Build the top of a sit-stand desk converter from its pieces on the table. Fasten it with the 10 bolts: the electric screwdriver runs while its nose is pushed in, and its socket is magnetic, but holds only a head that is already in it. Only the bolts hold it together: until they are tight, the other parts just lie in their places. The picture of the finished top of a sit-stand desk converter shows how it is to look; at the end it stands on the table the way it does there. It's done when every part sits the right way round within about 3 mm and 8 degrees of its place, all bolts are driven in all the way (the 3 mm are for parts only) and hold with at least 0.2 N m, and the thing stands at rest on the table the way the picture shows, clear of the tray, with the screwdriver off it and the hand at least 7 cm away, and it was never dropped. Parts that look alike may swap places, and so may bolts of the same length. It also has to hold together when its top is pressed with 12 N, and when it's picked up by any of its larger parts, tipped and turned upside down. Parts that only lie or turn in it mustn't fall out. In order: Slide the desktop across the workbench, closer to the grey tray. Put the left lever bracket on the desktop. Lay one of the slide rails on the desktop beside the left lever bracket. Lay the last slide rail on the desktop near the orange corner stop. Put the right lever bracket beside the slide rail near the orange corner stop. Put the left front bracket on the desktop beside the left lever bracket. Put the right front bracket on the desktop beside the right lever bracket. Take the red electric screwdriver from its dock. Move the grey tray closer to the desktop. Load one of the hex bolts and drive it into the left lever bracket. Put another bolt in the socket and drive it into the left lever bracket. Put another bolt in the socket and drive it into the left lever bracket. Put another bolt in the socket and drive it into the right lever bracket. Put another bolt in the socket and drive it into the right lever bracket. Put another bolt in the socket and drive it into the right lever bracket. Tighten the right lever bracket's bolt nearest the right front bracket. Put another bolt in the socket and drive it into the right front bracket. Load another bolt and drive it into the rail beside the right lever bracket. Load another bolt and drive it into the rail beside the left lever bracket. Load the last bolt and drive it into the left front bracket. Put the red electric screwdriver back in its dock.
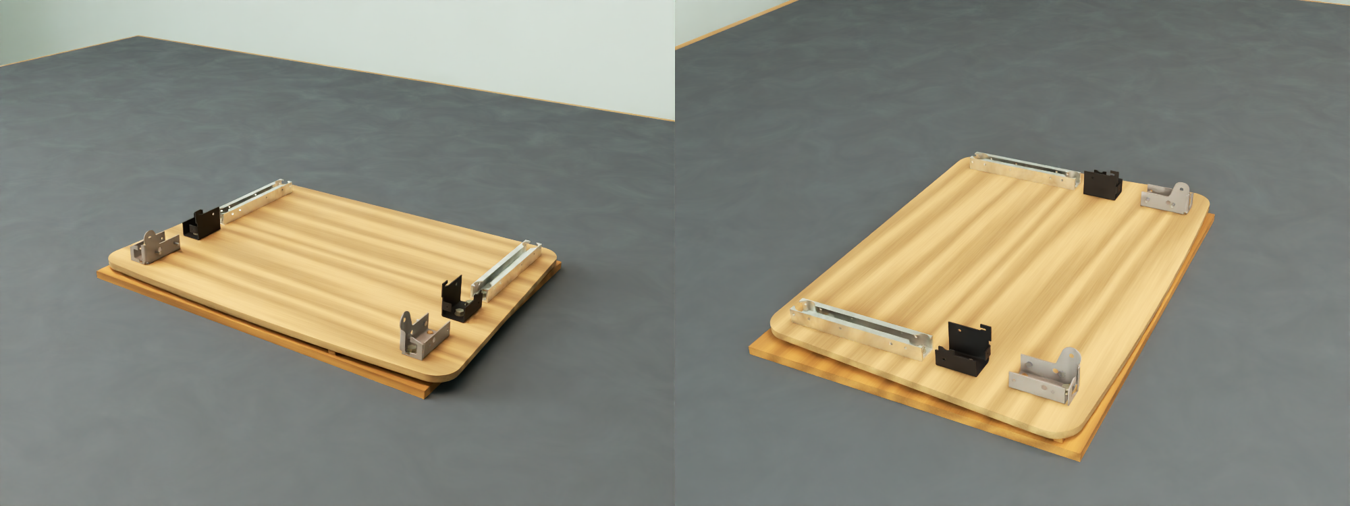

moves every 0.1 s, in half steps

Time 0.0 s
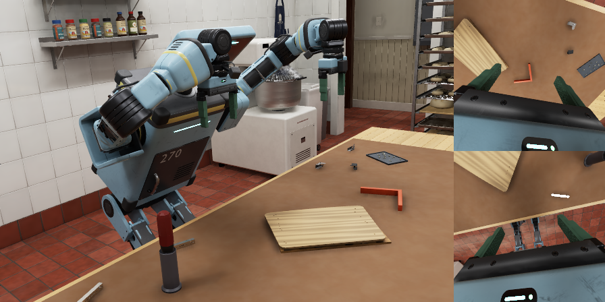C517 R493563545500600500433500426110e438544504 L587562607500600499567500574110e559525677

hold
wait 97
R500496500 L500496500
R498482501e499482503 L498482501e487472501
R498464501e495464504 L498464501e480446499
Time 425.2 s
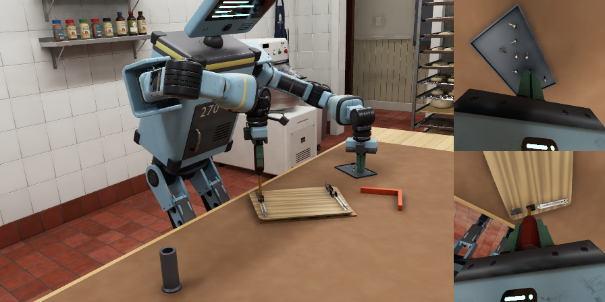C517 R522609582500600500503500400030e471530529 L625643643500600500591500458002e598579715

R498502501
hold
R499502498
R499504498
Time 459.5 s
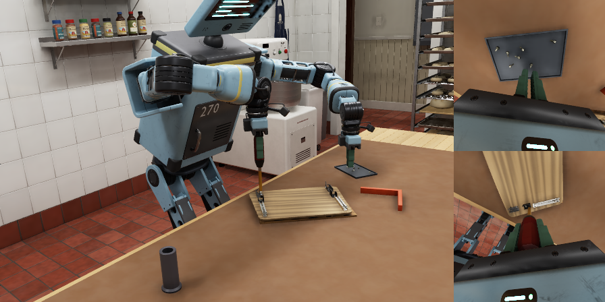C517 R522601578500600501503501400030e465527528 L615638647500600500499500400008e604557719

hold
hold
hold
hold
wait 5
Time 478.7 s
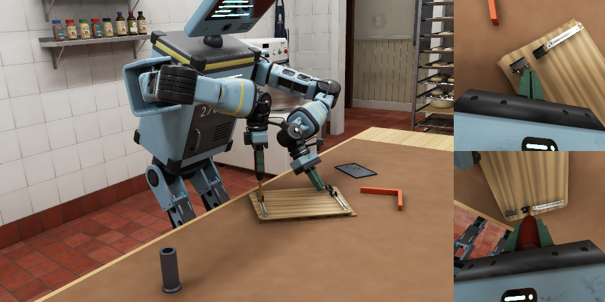C517 R522611578500600501503501400030e467533528 L576639594543581461433500426002e598570672

hold
hold
hold
hold
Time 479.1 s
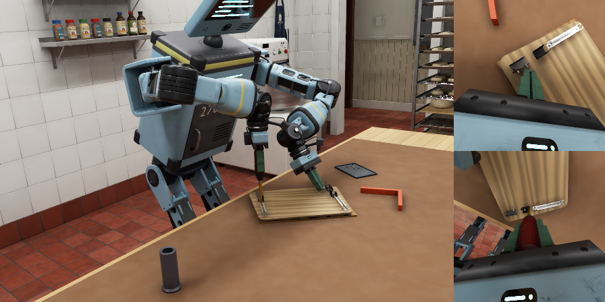C517 R522612578500600500504500400030e468533528 L576639594544581461433500426002e598570672

hold
hold
hold
hold
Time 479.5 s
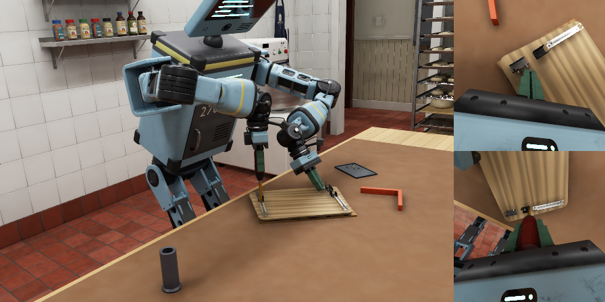C517 R522612578500600501504501400030e468533528 L576639594543581461433500426002e598570672

hold
hold
R500506500501496497500
R500500500501494497500
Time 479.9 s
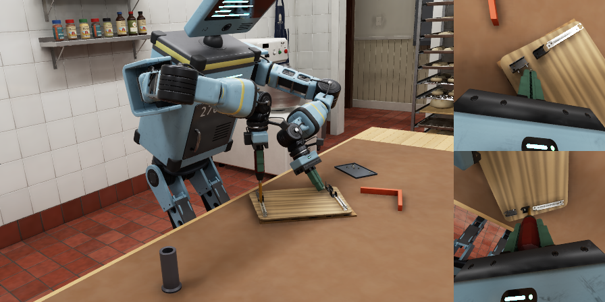C517 R522611578501600500505500400030e467533528 L576639594543581461433500426002e598570672

R502492499502494499500
R503488501
R500482506
R500482511500502500500
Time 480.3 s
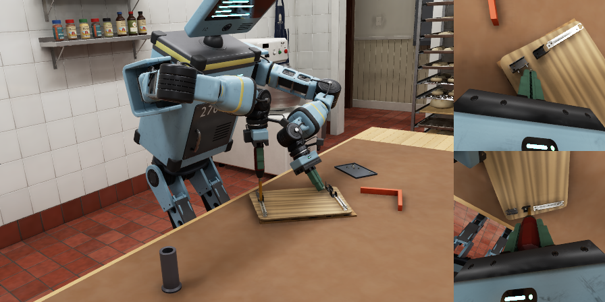C517 R522609578501600501507501400030e467532528 L576639594543581461433500426002e598570672

R499494515500506500500
R500502517500506500500
R502504510
R501504502
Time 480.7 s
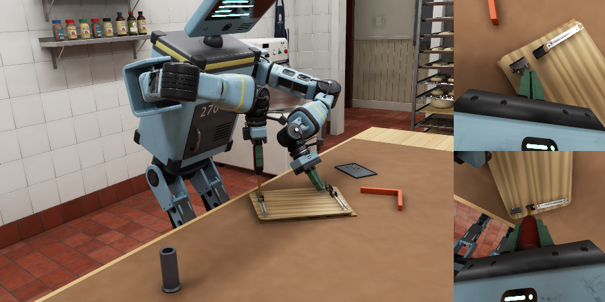C517 R522609582501600501504501400030e469532528 L576639594543581461433500426002e598570672

hold
hold
R502500499
Re503492503
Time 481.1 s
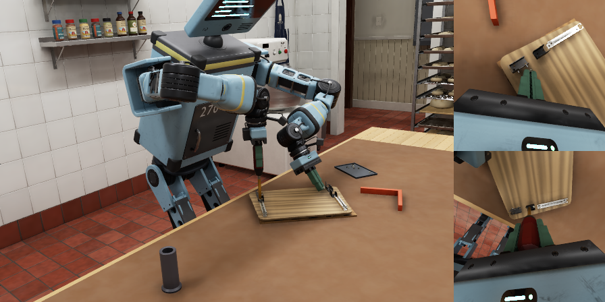C517 R521609582501600501504501400030e469532528 L576639594543581461433500426002e598570672

hold
hold
hold
R501504497
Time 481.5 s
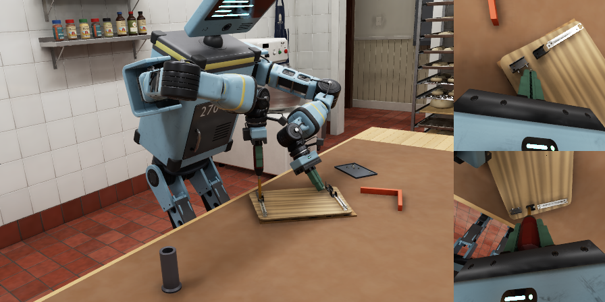C517 R522609582501600501504501400030e469531529 L576639594543581461433500426002e598570672

R501508497
R501510497
R502510499
R502510499
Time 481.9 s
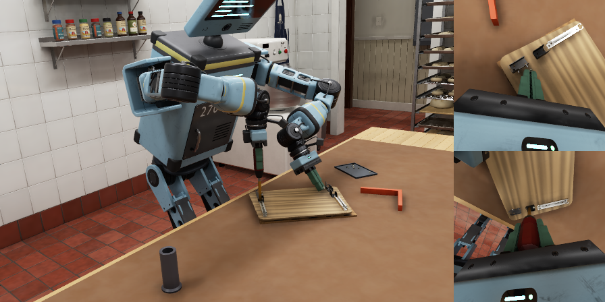C517 R522611582501600501504501400030e470532529 L576639594543581461433500426002e598570672

R501510497
hold
hold
hold
